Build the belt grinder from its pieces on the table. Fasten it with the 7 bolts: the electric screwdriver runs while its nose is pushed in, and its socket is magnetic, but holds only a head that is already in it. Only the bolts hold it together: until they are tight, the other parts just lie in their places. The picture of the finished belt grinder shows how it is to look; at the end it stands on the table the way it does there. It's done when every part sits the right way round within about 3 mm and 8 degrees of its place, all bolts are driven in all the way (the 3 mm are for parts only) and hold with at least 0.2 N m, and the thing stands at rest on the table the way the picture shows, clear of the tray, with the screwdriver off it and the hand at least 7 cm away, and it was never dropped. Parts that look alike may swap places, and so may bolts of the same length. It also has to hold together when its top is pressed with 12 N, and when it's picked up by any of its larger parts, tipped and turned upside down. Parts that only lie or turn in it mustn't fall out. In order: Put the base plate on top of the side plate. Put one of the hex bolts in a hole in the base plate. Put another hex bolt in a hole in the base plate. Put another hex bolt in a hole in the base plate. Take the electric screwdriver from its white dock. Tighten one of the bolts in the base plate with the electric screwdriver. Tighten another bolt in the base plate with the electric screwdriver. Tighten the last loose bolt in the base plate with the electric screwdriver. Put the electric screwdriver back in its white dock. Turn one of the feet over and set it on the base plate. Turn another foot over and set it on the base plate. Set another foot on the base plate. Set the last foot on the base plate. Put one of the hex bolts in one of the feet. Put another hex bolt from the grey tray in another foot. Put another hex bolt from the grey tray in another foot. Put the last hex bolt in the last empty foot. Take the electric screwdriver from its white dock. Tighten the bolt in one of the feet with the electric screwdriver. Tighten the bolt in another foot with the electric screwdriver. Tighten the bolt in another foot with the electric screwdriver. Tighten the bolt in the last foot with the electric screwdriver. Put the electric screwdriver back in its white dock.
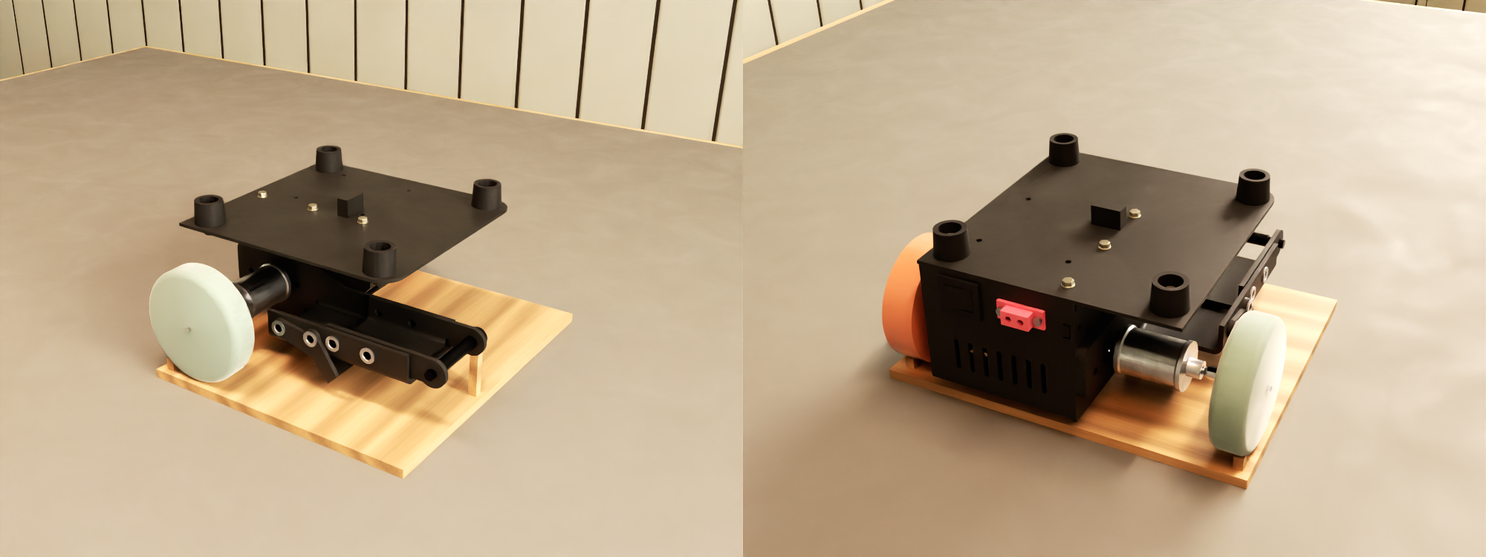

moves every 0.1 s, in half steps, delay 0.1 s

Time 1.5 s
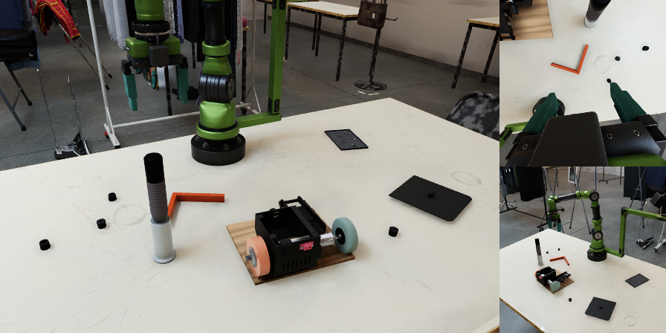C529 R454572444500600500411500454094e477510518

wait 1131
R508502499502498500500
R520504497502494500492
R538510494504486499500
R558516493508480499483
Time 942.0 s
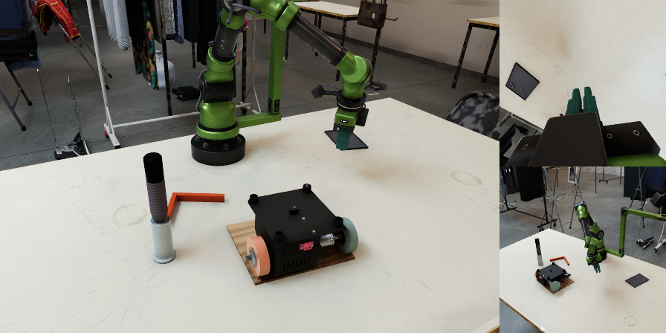C529 R564615485505596526460526412008e495522485

R542520595496460476500
R539518597496458474500
R535518598498458474500
R533518598498460474500
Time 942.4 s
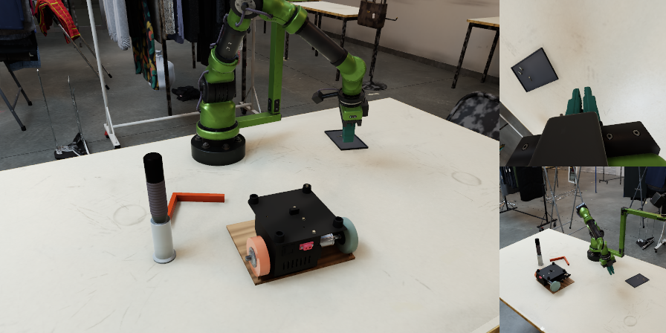C529 R575620508515595527500527404008e500523485

R533518598498458472500
R531518599500458470500
R529516599499458468500
R531510599499458468500
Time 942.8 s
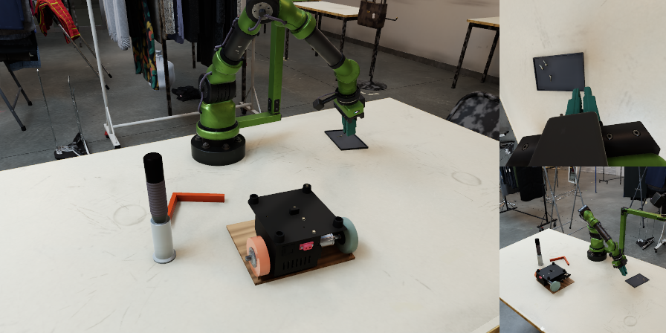C529 R581623527524592531531523408008e508526486

R531508601501456467500
R528508605503456465500
R523508600503460467500
R517508586504466473500
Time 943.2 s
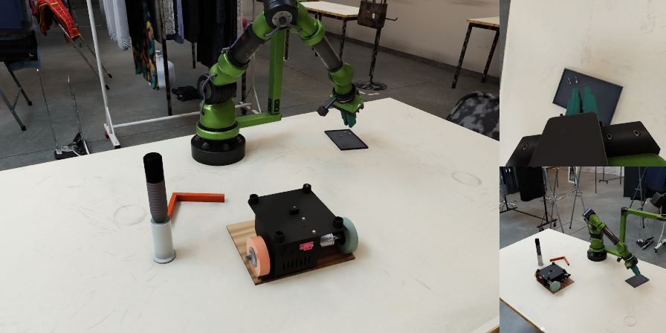C529 R587626550534584541564511424008e518530489

R514506565503474479500
R508502541502482486500
R503502522501490492500
hold
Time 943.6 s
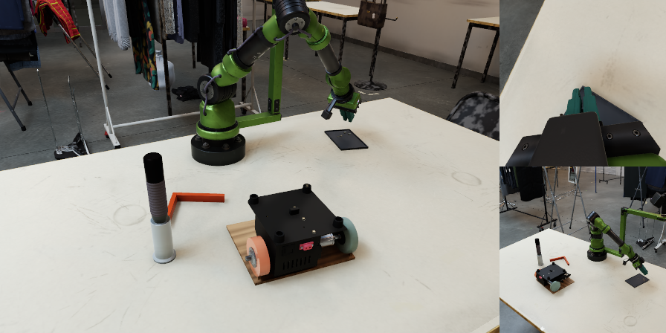C529 R590627566538577551580501440008e526533493

R500500500
hold
R500500500
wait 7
Re499494506
hold
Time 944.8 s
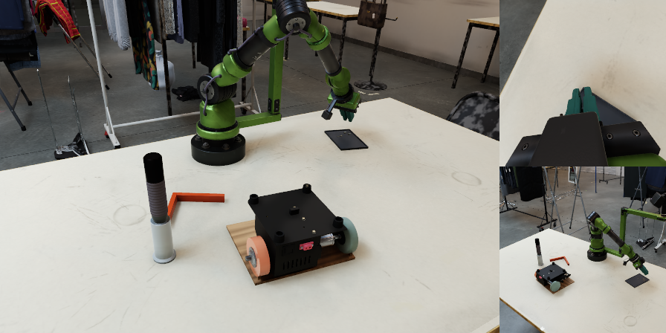C529 R590627566538577551580500441008e526533494

Re498490514
hold
Re498492512
Re498492514
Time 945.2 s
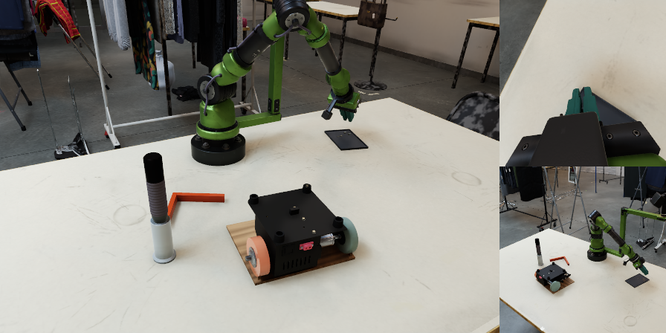C529 R590627566538577551580500441008e526532496

hold
Re498494512
hold
Re498492512
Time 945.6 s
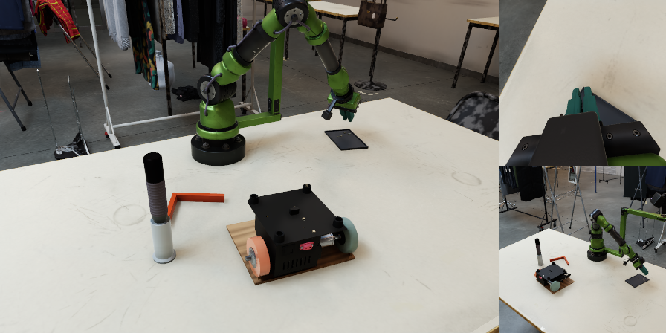C529 R590627566538577551580500441008e525530499

Re496492515
Re496492517
Re496492517
Re496492517
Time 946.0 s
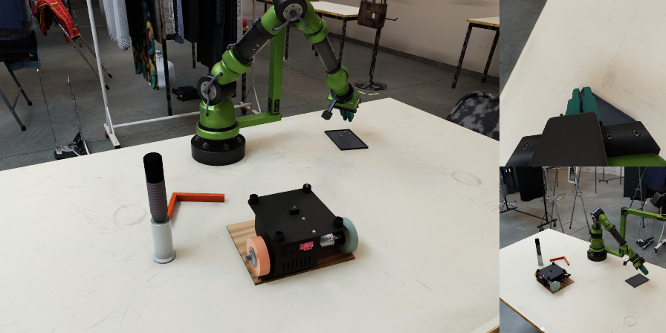C529 R590627566538577551580500441008e525528502

Re497492519
Re496490525
Re494488529
Re495488535
